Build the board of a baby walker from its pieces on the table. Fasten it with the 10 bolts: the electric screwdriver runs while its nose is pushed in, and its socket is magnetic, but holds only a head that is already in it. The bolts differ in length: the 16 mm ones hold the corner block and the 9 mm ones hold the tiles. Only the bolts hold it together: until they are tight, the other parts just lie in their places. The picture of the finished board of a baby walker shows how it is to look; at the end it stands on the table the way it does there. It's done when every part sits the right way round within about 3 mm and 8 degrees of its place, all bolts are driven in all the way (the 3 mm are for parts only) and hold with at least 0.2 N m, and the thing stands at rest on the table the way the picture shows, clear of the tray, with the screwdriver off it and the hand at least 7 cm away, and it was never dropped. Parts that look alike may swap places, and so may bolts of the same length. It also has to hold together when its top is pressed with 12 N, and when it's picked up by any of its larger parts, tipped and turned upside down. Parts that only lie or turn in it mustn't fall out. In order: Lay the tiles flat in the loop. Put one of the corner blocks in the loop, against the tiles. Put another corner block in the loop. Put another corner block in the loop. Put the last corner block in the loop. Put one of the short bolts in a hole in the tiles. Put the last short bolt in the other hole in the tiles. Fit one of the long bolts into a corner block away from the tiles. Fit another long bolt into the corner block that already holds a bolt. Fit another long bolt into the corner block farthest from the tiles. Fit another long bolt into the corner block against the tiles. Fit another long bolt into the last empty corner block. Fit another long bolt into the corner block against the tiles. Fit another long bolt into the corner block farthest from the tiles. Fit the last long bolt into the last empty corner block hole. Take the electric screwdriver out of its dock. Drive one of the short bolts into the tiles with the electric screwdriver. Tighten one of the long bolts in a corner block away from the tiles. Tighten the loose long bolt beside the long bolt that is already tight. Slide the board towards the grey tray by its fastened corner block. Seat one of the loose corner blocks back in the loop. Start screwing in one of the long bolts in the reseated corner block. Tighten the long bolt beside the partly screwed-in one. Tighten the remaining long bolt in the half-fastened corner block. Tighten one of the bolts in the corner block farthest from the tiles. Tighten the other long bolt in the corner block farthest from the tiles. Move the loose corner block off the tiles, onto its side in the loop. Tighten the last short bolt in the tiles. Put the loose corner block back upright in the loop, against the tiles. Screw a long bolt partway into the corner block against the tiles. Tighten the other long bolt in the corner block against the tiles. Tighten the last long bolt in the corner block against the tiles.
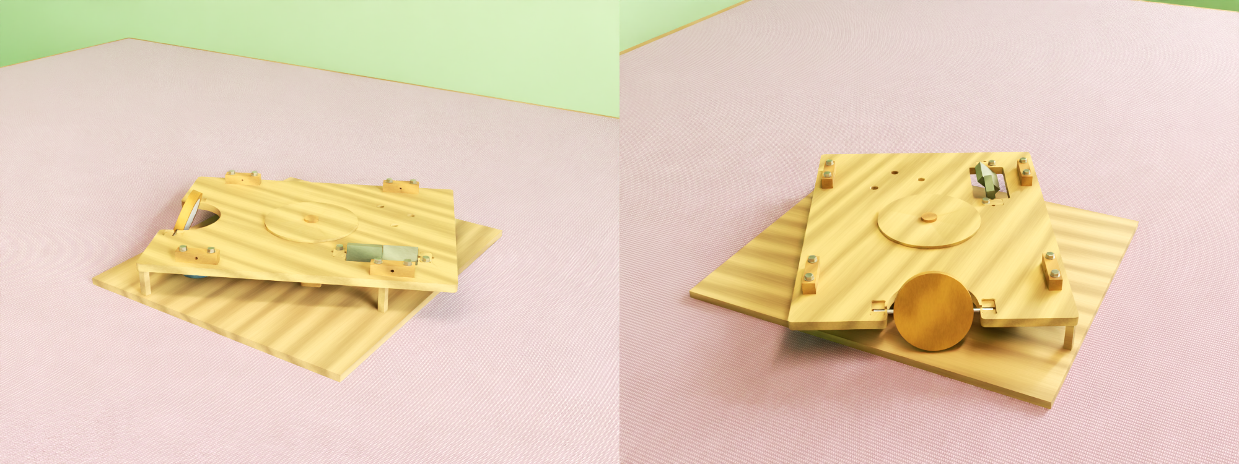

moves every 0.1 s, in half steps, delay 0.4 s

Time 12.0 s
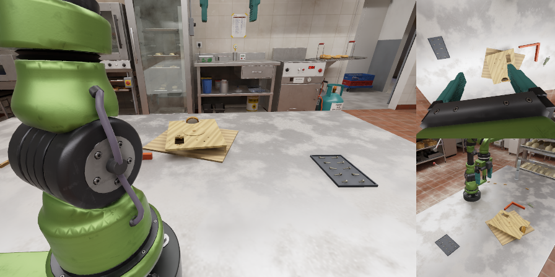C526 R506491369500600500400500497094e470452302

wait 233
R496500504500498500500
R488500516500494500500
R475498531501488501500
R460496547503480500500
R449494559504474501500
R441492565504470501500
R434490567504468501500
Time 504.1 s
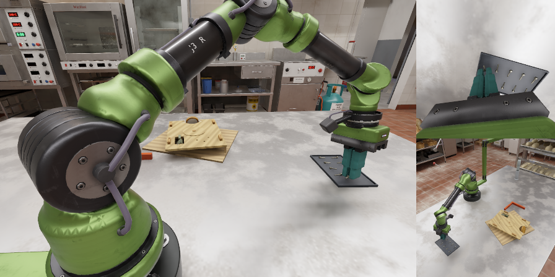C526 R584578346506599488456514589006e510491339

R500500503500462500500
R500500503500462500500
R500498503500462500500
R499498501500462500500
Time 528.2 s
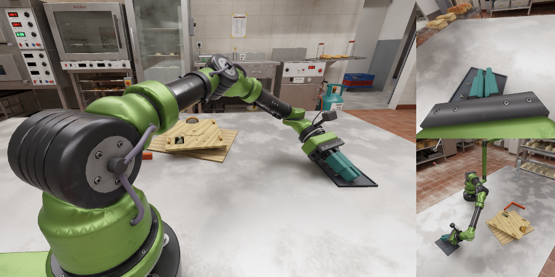C526 R585578344541544420411500454006e500519357

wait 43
R500494500
R500488500
R494472503507502501500
R486458506514502502500
R474446511526504504500
R460440515539506508500
R446436515550508510500
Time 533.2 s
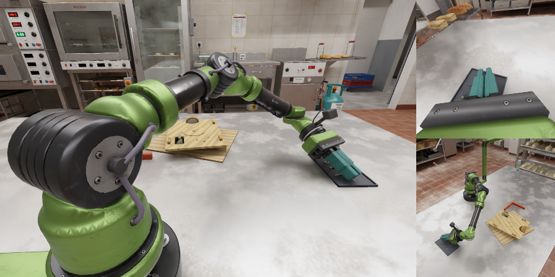C526 R585576344541544420411500454006e499518357

R434436516556508513500
R426440519559512513500
R422444521557516514500
R416452521556522516500
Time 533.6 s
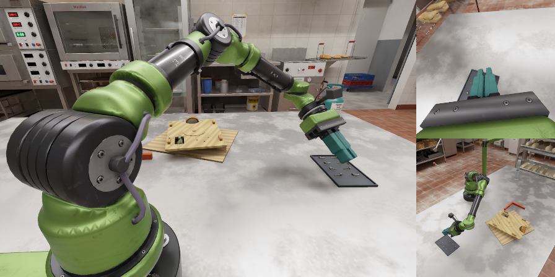C526 R578565347537563431410506458006e495501355

R412458523555528517500
R410466521550534519500
R410472518543538521500
R409478517535542521500
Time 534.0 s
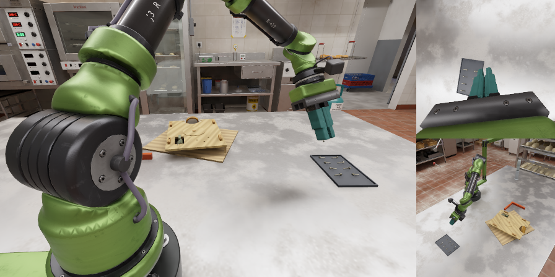C526 R562552351524589461405513470006e486474340

R409484517526548519500
R410488518519556515500
R413490518510560512500
R422492521505560510500
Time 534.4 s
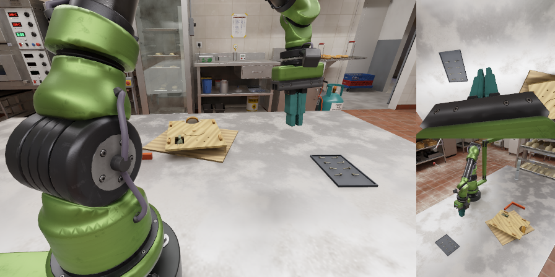C526 R543545355506599491400506499006e479460323

R429496525499560507500
R436498528496562504500
R442500528494564500500
R449504529494564497500
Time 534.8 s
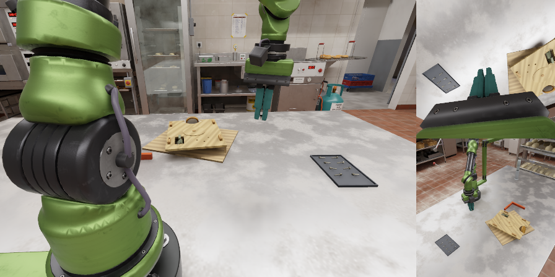C526 R524542359496600504408494539006e472454312

R455508532494564497500
R458510535494564497500
R458508535496564496500e476506524
R456510536497566494500
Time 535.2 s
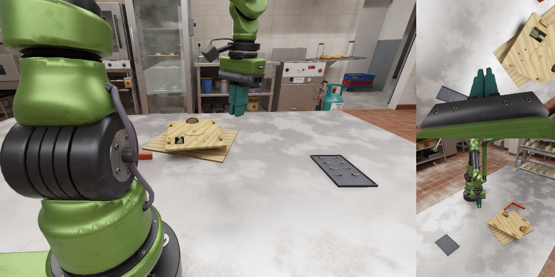C526 R511542364496600503435495575006e468453308

R457512539497564494500
R459514539498564496500
R461514540500564497500
R462516539500564497500
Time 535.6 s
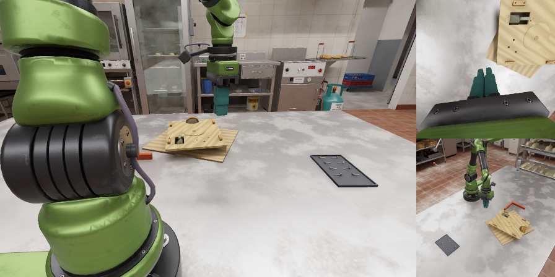C526 R503544371499600501470499595006e464454312

R461518537500564497500
R458520537503564497500
R457524539503566497500
R459530539501566499500
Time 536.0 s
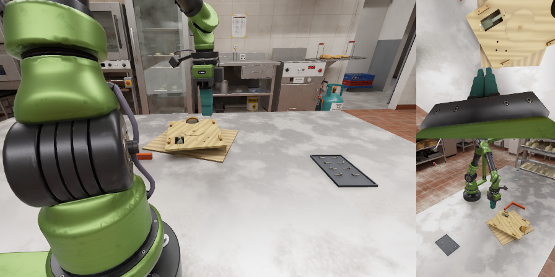C526 R494547379503600498517501599006e458456318

R461536537501564501500
R458544535501564501500
R456550533500564500500
R460550529500560500500
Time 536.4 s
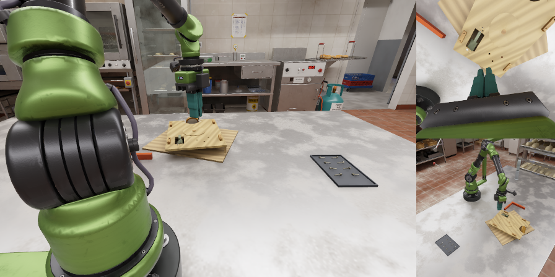C526 R485551387504600497560500580006e451460326

R470544524501552501500
R477532519503538500500
R485520511500524500500
R493510505500512500500
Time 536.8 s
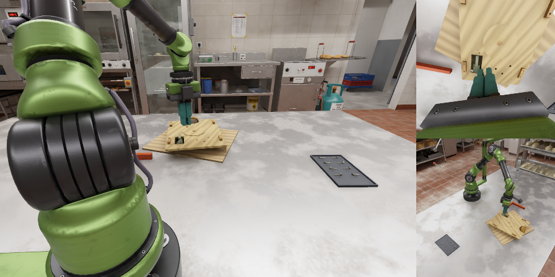C526 R475561395502600496593500538006e443468335

hold
hold
hold
hold
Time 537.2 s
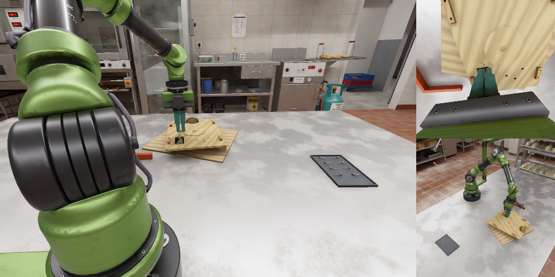C526 R471568399501600495599500514006e438475340

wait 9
R499502504
R498504509
R499506510
R499506510
R499506510
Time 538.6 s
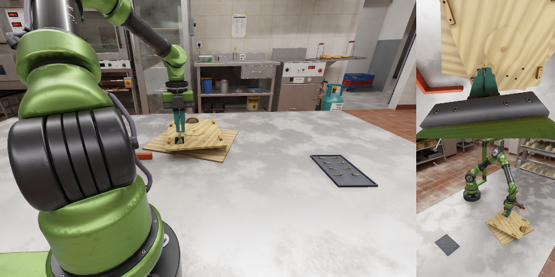C526 R471568399501600496599500513006e438475340

R498504511
R499504510
R499506507
R499508507
